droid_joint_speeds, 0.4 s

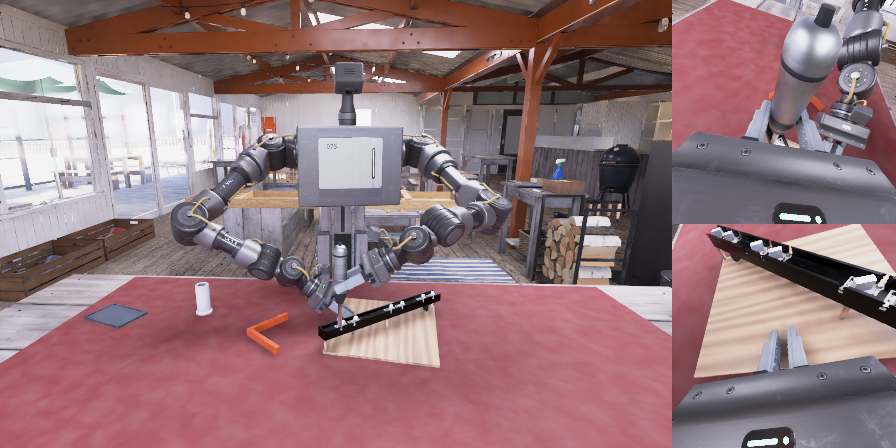R joints 55 40 -106 113 -4 -15 -127, 402 -43 21, 21 79 -58, 97 -26 0, 11. L joints 64 18 -74 84 -44 13 -128, 531 -86 170, -8 -88 -47, -100 9 0, 35. Torso joints 740. Base. Camera 1359 -188 527, -96 11 -24, 11 99 0

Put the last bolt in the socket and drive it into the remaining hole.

[0.00, 0.00, 0.00, 0.00, 0.00, 0.00, 0.00, 0.90, 0.00, 0.00, 0.00, 0.00, 0.00, 0.00, 0.00, 1.00, 0.000, 0.000, 0.000, 0.000]
